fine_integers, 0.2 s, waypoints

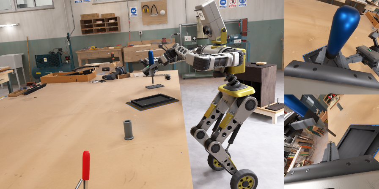R 501 -112 179, 8 94 -33, 80 -25 -54, 2. L 523 -25 254, 77 -36 -52, -42 -91 0, 34. Base. Camera 937 1622 521, -19 -95 -26, -97 22 -8
50106,-11174,17878,-17798,-8408,-7022,223,52298,-2468,25433,25067,-5528,14050,3440,0,0,0

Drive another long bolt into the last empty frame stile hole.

51560,-7497,14613,-15691,-10097,-9482,434,52265,-2448,25486,25046,-5522,14069,2445,-5,-11,-2
